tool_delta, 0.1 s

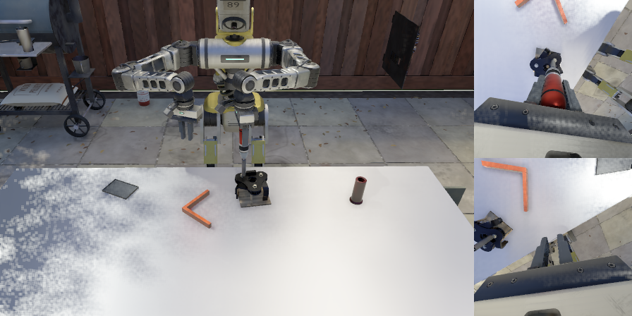R -178 715 1148, -1 100 0, -95 0 32, 18. L 28 683 1078, 1 100 -1, -16 1 99, 33. Base. Camera 1685, 0 58 82, 100 -1 0

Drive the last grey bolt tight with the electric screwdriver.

R500500500 L502503504498501501491 B500500500
